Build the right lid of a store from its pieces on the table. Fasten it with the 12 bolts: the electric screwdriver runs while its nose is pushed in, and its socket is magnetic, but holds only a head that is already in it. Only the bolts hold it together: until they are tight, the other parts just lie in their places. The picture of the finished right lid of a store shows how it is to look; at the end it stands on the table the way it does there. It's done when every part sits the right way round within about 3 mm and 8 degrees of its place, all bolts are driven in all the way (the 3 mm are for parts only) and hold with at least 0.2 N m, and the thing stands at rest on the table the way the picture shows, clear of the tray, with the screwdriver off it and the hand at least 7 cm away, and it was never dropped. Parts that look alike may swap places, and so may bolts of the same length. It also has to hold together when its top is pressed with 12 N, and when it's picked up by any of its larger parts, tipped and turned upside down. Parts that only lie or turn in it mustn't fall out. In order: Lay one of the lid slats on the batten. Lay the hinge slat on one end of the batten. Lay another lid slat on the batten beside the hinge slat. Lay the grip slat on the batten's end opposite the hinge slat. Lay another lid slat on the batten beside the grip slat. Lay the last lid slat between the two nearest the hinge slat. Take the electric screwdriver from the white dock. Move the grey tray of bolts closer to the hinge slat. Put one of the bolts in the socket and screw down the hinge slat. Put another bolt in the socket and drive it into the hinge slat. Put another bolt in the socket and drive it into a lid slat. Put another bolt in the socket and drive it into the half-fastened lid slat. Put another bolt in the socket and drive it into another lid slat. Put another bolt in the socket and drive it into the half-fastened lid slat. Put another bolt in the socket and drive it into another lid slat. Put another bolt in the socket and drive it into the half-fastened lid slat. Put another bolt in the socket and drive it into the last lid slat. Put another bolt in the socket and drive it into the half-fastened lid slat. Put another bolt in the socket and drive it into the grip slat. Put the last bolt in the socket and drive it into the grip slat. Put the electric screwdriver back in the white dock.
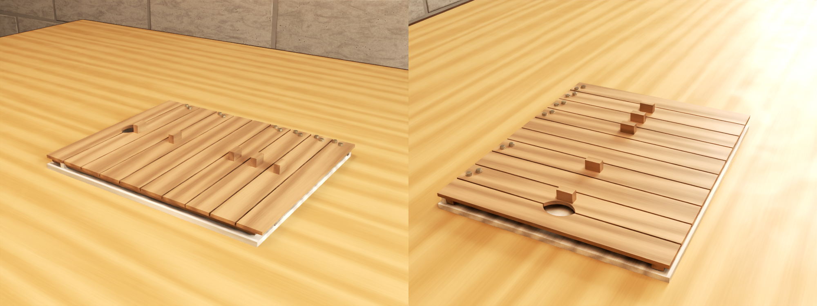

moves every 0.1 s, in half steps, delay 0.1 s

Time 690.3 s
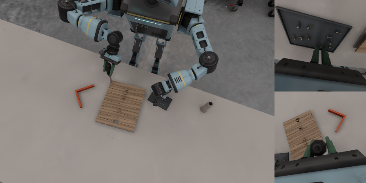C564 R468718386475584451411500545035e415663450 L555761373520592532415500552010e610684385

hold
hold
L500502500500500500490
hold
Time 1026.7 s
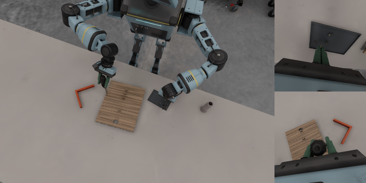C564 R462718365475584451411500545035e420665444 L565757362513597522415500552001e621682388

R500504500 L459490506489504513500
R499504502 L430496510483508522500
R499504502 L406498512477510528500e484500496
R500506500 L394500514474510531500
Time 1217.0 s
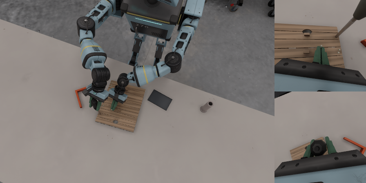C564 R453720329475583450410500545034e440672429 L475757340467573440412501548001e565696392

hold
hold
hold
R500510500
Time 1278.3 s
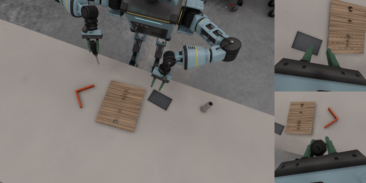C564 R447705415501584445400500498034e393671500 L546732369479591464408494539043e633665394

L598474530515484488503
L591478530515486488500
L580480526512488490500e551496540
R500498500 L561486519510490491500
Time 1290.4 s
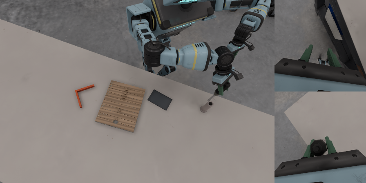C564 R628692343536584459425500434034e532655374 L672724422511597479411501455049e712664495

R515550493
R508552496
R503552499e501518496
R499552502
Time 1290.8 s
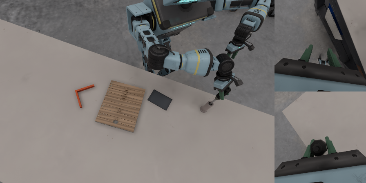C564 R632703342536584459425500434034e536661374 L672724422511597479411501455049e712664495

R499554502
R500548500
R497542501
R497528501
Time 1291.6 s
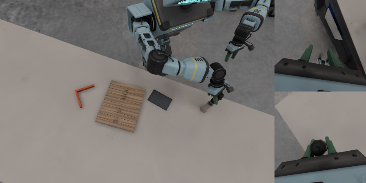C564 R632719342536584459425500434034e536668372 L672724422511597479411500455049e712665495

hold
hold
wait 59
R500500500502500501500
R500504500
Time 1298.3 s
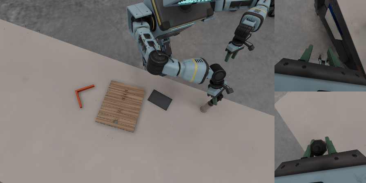C564 R632721342536584460425500434034e536669372 L672724422511597479411500455049e712665495

R500510500
R500508500
hold
R499502502
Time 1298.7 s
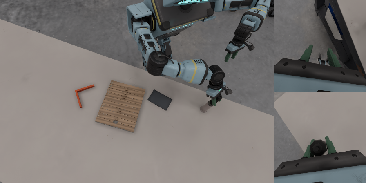C564 R632724341536584460425500434034e536670372 L671724422511597479411500455049e712665495

hold
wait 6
R500504500502500501528
hold
hold
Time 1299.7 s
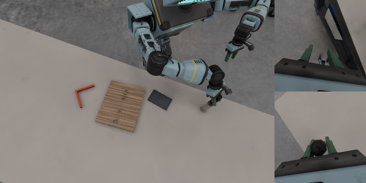C564 R632724342536584460425500434043e536670372 L671724422511597479411500455049e712665495

hold
R500498500
R497490503
R493480508
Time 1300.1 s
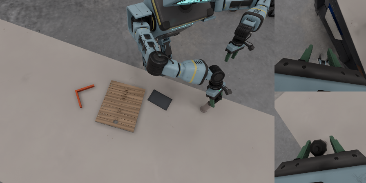C564 R632724342536585460425500434062e536671372 L671724422511597479411500455049e712665495

R486466516
R479454522
R476446523
R476448525
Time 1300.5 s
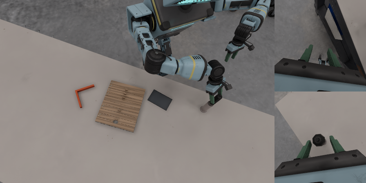C564 R628716345536584460425500433062e532666372 L671724422511597479411500455049e712665495

R468452524
R456464526504504501500
R437482526507508503500
R420500526509512505500
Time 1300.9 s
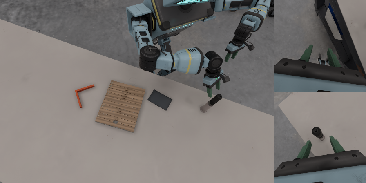C564 R620707351535585461424501435062e525661372 L672724422511597479411500455049e712665495

R408516523511516506500
R404524522511516506500e427500503
R401528521511516506500
R400528522512516507500
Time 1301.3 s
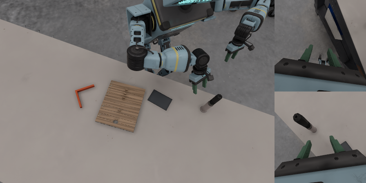C564 R600710356527589463417502444062e510660372 L672724422511597479411500455049e712665495

R401530521512516507500
R401530521512518507500e422512516
R401530521512518507500
R400526522511516506500
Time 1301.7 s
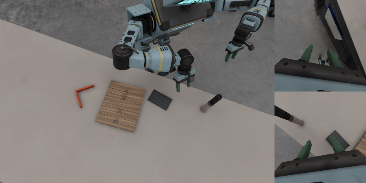C564 R579716360519593468411503455062e493662374 L671724422511597479411500455049e712665495

R400526522511516506500
R402526521512516507500e424518533
R414524519511514506500
R430518517509512503500
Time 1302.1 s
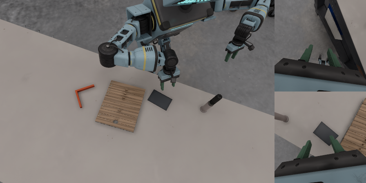C564 R557721364512596474406502466062e476667380 L671724422511597479411500455049e712665495

R451514512507510503500
R469508508
R488504504501502503500
hold
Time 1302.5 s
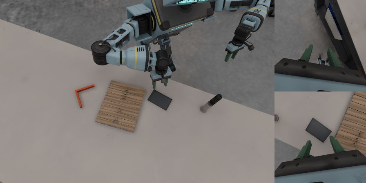C564 R548724367509597477404502471062e466670385 L671724422511597479411500455049e712665495

R500500500
hold
hold
hold
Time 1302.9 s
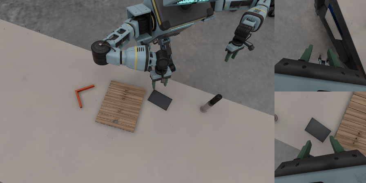C564 R548724367508597477404502472062e466670385 L671724422511597479411500455049e712665495

hold
hold
hold
hold
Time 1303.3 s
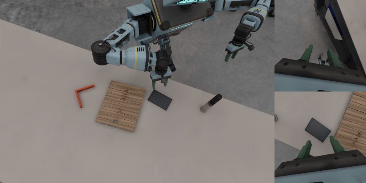C564 R548724367508597477404502472062e466670385 L672724422511597479411500455049e712665495

hold
hold
hold
hold
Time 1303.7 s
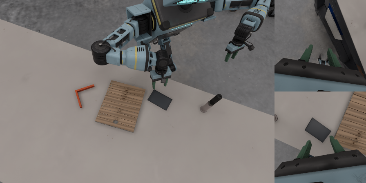C564 R548724367508597477404502472062e466670385 L671724422511597479411500455049e712665495

done
